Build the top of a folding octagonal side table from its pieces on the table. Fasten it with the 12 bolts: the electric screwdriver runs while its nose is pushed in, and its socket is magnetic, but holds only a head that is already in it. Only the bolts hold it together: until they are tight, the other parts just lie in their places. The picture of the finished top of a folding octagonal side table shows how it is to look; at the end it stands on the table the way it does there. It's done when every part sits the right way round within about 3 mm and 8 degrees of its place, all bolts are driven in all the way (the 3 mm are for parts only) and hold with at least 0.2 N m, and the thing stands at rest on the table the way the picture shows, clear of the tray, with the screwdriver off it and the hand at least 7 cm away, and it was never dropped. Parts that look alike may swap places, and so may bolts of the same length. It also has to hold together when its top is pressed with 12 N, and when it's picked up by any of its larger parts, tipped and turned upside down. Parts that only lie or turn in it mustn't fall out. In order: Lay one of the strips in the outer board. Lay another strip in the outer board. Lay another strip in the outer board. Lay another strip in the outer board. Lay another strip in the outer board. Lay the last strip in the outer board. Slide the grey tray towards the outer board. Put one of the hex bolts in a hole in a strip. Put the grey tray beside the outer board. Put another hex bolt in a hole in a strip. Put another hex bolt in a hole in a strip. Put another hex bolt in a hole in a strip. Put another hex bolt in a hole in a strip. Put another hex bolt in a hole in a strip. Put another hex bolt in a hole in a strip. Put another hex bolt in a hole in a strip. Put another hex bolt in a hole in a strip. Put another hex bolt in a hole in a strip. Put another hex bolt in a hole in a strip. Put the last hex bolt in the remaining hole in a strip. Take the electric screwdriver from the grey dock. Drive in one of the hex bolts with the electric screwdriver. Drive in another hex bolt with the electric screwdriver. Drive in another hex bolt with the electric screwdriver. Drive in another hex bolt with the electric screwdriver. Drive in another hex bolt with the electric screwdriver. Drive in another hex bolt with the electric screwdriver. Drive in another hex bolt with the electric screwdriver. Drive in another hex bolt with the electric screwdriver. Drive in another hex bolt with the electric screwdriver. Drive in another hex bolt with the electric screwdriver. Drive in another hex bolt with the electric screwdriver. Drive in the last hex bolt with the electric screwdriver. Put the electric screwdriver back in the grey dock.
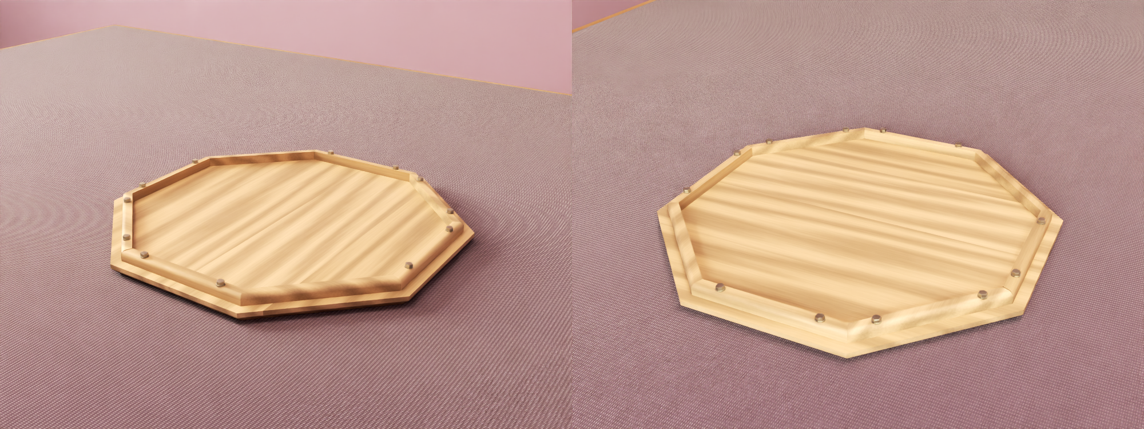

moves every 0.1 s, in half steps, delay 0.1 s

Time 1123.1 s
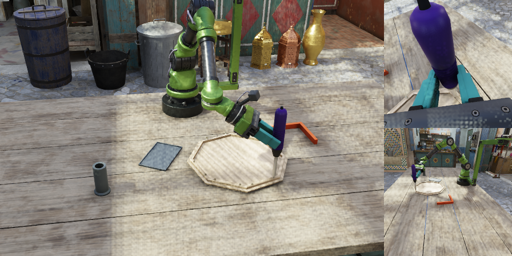C530 R564652505584551481478500403033e508577578

hold
hold
R500508500
hold
R500508502
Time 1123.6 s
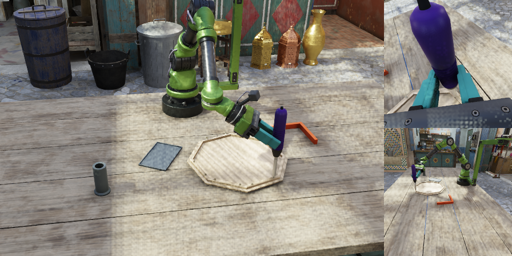C530 R564652505584551481478500403033e508577578

hold
hold
hold
R500508500
hold
